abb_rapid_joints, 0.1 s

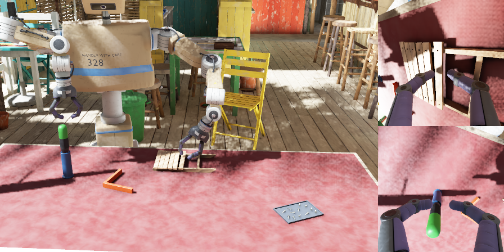R joints 114 24 -111 115 -71 14 90, 350 -190 224, 1 0 -100, 1 100 0, 28, tips 0 -22 130, 0 22 130. L joints 69 41 -94 57 -65 26 1, 395 305 35, -13 -48 -86, 22 84 -50, 23, tips 0 20 146, 0 -20 146. Torso joints 534. Base. Camera 1995 -22 828, -91 19 -37, 21 98 0
T_ROB_R: MoveAbsJ [113.5,24.4,-111.1,115.3,-71.1,13.6,89.6], vmax, fine, tool0;
T_ROB_R: g_MoveTo 27.5;
T_ROB_R: Set_thumb [0.0,-22.3,129.9];
T_ROB_R: Set_index [0.0,21.8,130.2];
T_ROB_L: MoveAbsJ [68.5,40.9,-93.7,56.7,-65.2,26.0,0.9], vmax, fine, tool0;
T_ROB_L: g_MoveTo 23.3;
T_ROB_L: Set_thumb [0.0,20.3,146.0];
T_ROB_L: Set_index [0.0,-19.7,146.4];
Set_torso [533.6];
Set_base [0.0,0.0,0.0];

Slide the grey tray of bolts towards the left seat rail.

T_ROB_R: Set_thumb [0.0,-22.6,129.8];
T_ROB_R: Set_index [0.0,22.6,130.1];
T_ROB_L: MoveAbsJ [69.8,41.2,-92.8,56.3,-67.8,26.0,4.7], vmax, fine, tool0;
T_ROB_L: g_MoveTo 23.5;
T_ROB_L: Set_thumb [0.0,19.6,145.9];
T_ROB_L: Set_index [0.0,-19.3,146.7];
